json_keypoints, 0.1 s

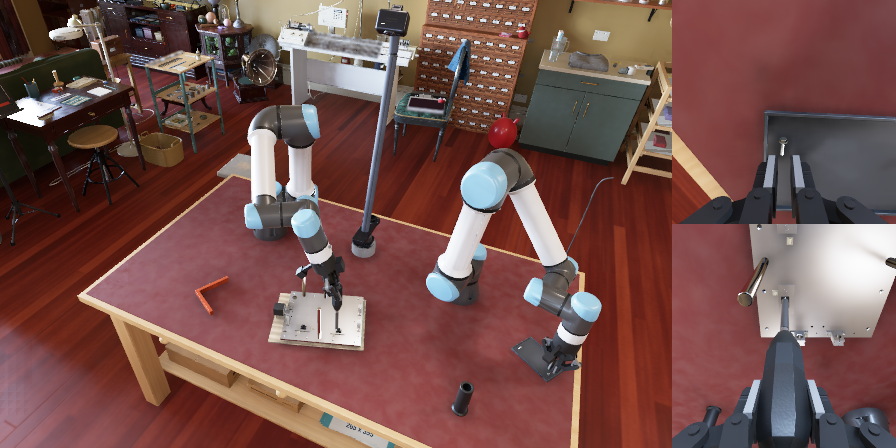R 462 87 226, -11 32 -94, -94 -34 0, 32. L 291 771 41, 0 0 -100, -52 -85 0, 10. Camera 1371 488 1252, -72 -33 -61, -42 91 2
{"right": {"points": [475.4, 48.2, 338.6, 486.5, 95.7, 225.9, 437.6, 78.2, 225.7]}, "left": {"points": [290.5, 771.1, 160.5, 282.9, 758.2, 40.5, 298.5, 783.9, 40.5]}}

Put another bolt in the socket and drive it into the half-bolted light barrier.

{"right": {"points": [475.4, 48.0, 339.3, 482.0, 94.0, 226.7, 442.2, 79.7, 226.5]}}
